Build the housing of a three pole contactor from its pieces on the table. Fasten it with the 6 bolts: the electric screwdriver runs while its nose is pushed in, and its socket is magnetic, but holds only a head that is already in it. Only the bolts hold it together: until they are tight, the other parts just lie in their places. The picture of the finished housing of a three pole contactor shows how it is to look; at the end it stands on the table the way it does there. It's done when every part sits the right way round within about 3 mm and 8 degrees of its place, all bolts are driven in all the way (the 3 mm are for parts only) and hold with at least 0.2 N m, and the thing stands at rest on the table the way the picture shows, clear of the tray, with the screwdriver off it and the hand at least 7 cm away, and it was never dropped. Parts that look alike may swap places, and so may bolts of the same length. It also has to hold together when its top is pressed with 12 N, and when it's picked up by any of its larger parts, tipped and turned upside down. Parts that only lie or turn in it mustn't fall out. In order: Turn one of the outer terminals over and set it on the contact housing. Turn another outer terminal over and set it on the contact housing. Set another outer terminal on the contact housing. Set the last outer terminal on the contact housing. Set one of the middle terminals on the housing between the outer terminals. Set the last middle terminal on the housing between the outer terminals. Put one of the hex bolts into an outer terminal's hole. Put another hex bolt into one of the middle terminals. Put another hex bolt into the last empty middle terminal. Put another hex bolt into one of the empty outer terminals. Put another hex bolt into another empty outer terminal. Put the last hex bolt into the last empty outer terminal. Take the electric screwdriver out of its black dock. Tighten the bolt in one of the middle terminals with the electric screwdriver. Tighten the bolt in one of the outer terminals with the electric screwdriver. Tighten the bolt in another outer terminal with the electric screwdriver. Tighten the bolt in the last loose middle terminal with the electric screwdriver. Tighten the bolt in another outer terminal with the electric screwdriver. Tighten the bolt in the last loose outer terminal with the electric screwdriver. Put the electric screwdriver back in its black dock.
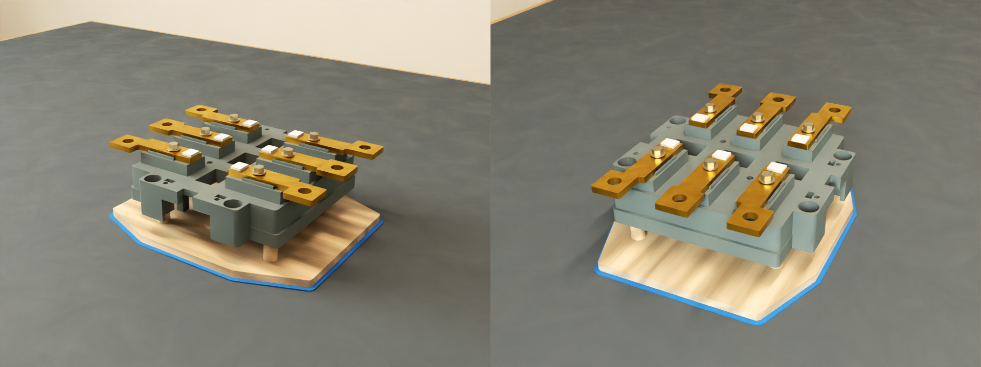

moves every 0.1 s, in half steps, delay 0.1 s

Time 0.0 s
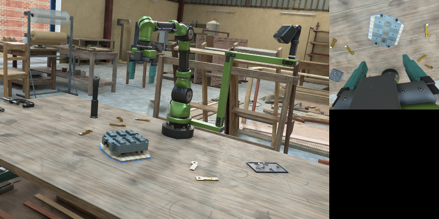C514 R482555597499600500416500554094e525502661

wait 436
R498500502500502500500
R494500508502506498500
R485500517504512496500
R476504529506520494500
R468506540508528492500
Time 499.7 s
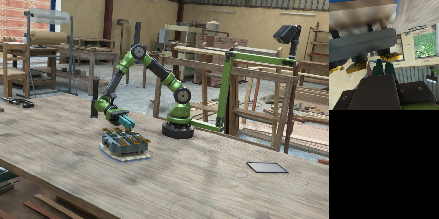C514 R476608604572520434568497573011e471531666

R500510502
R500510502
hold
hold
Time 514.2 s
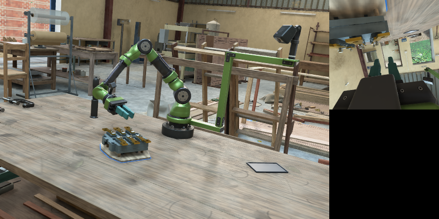C514 R472598613573533441564497577025e478523666

R464470570517482525503
R462470570517482525500e526478500
R462466568516482527503
R462464568516480527500
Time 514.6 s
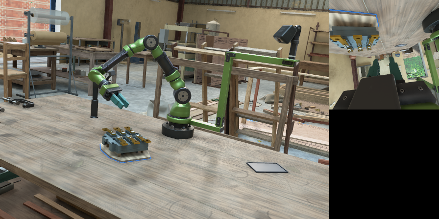C514 R463591628572554456553498585031e485517667

R460464570516482527503
R460464570514482529500e522486503
R460464572512482529503e520486493
R460466570512482529500
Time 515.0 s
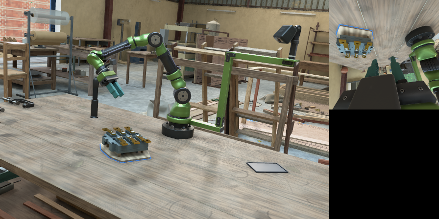C514 R455583644562573473542498591037e490513669

R460466568512482529500
R460468572510482529500
R460470574508482531505e518490501
R458474574508482531500
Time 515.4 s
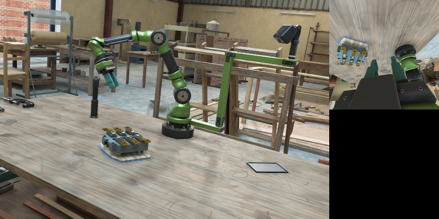C514 R445575660547587487530499596042e494511669

R458476570508482531503
R456482572506484530500e512494505
R454486573506484532503
R452490573506482532500
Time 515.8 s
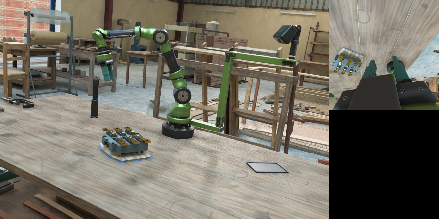C514 R436570676526596496517499599048e497509670

R450492573504484532503e504498504
R450496573502484532500
R450498573500482532503e498502504
R449500577500484532500e490504503
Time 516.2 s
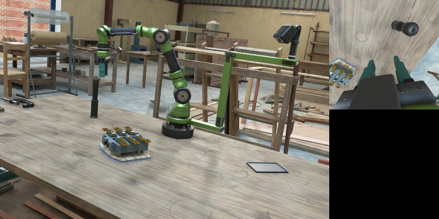C514 R425569692502600501504499600054e499509672

R448500575500484532500e486508503
R452502571498484530500e482510505
R458504560498486528500e482510507
R474514539499492518500
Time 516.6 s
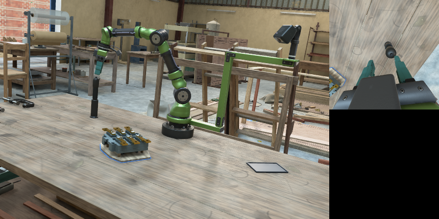C514 R413569710478597498490499600054e494511673

R489522517500496508505e490506497
R496516504
R498506498500500502500
R500502500
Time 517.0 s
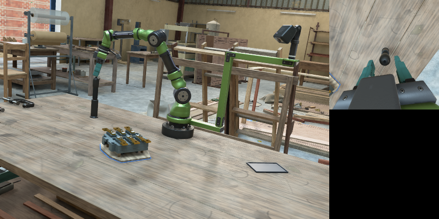C514 R412572712474597498489499599054e493512673

R500500500500500500505
R500500500500500500497
hold
hold
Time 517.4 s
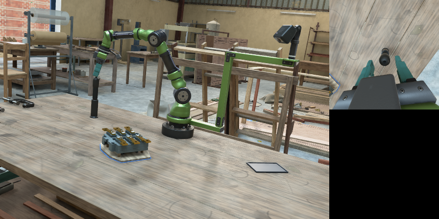C514 R412572712474596498489499599056e493512673

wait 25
R500506500
R500516500
R498530498
R498546498
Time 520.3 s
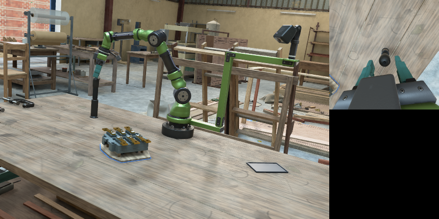C514 R411574712474596498489499599056e493512673

R500552498
R500546500
R500536500
R500526500
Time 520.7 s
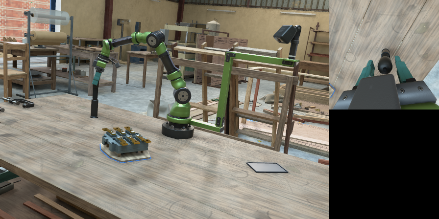C514 R411585712474596498489499599056e491513673

R500516498
hold
hold
R500500500500500500460
R500500500500500500460
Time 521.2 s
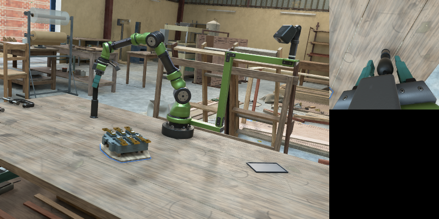C514 R411588711474596498489499599056e490513672

R500500500500500500460
R500500500498500500460
R500500500498500500463
hold
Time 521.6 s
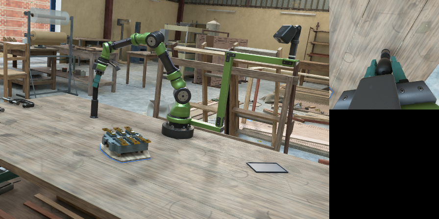C514 R411588712474596497489500599037e490513673

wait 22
R500496500
R502484500
R502466500
R500444502
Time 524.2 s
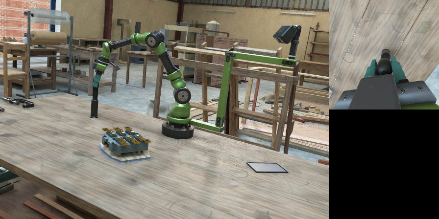C514 R411587711474596497489500599037e490513673

R500432502
R500426502
R500426502
R500424502
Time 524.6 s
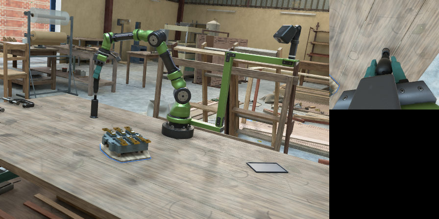C514 R412573712474596497489500599037e493512673

R502426494
R507432478500496500500
R513446457500490500500
R520476429500486500500
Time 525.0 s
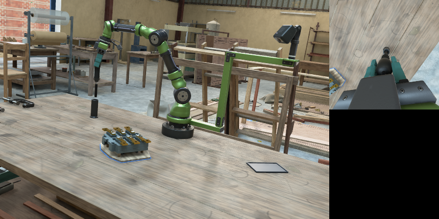C514 R413556709474597497487500599037e496510673

R529500408500482500500
R534508400500480500500
R534508402500482500500
R532506402500482500500
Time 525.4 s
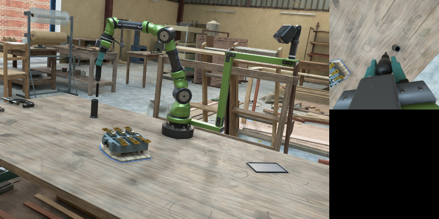C514 R418555691474596494475499597037e506506669

R530504402498480500500
R528502401498480498500
R526502401500480498500
R526502401500482500500
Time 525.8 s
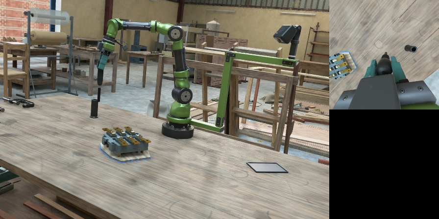C514 R425557667476597490460500592037e517503668

R528500401498482500500
R528498399498480500500
R528500397500480500500
R528498397500480500500
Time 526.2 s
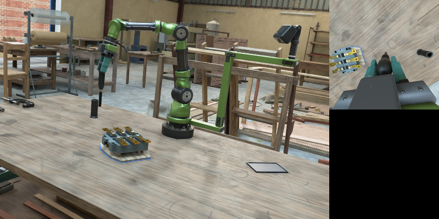C514 R431557647477596486448500586037e520502667

R532498400500480500500
R542500404500480500500
R549502409498482500500
R557500411498482500500
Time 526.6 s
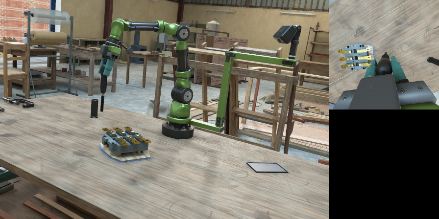C514 R438557625479596484436499577037e521502665

R565498416500480500500
R573498422500480500500
R572504430498482498500
R564514440500484498500
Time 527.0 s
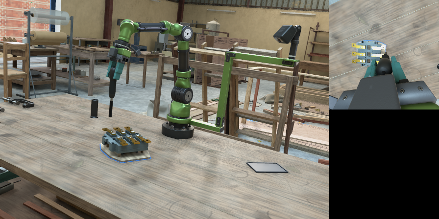C514 R452558606482596480425500567037e524502665

R549522453500486500500
R525526475
R508522494
R500512502
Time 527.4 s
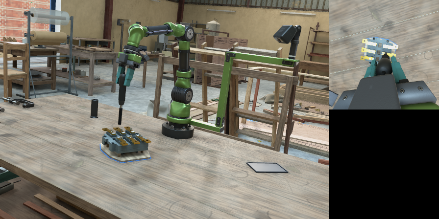C514 R463563596484596478419500559037e525502664

hold
hold
hold
hold
hold
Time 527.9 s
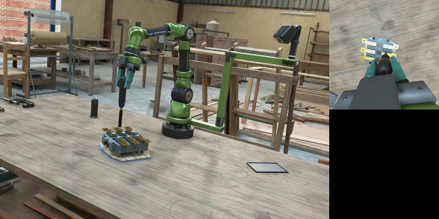C514 R463564597484596478420500559037e525502664

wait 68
R504500502
R506502506
R508502508
R508504508
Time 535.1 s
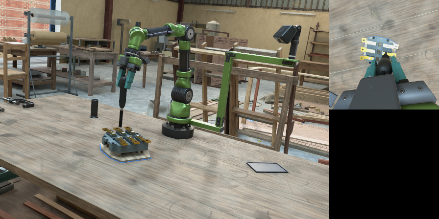C514 R464565597484596478420500559037e526502665

R508504506
R508504506
R504506504
R500506502
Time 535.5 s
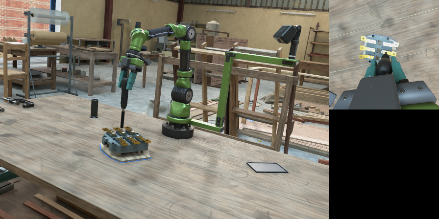C514 R465566599484596478420500559037e527501667

R500506502
R500504500
R500504500
R500504500
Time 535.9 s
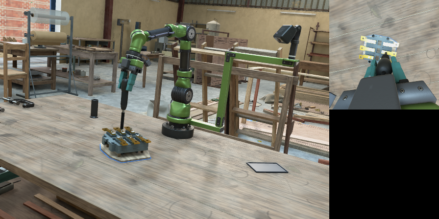C514 R465567599484596478420501559037e527501667

R500506500
R500506498
R500508498
hold
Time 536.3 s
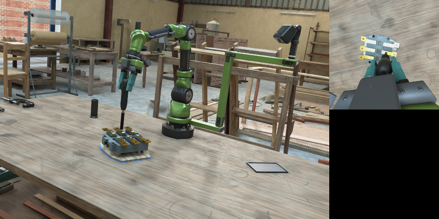C514 R465567598484596478420501559037e527501667

R500508500
R502510500
hold
R502510500
